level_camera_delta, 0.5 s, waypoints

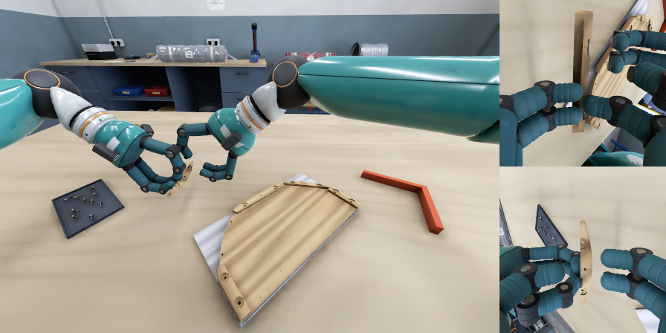R -115 200 283, -75 66 4, 65 76 -3, 30, tips 0 -24 130, 12 23 130, -12 23 131. L -139 217 250, 74 66 -12, 66 -75 -2, 0, tips 0 9 130, 12 -8 131, -12 -8 131. Base. Head 3 36. Camera 291, 0 59 81, 100 0 0

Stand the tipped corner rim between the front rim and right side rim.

R474526502495504495501t500500500i500500500m500500500 L500500500t500495497i500503498m500503498 E499500
